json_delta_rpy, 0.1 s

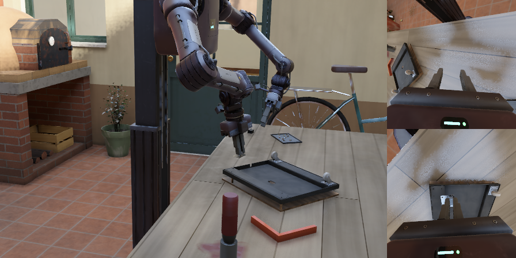R 267 -98 869, 17 10 -98, 56 81 18, 7. L 294 327 875, -25 -56 -79, -9 83 -55, 42. Base. Camera 531 -1649 1367, -26 93 -26, 96 28 1

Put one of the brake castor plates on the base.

{"right": {"position": {"x": -5.1, "y": -3.9, "z": -7.7}, "rotation": {"roll": -1.5, "pitch": 2.6, "yaw": -2.1}, "grip": 0.00}, "left": {"position": {"x": -7.2, "y": 18.9, "z": -4.4}, "rotation": {"roll": 2.8, "pitch": -1.4, "yaw": -1.8}}}
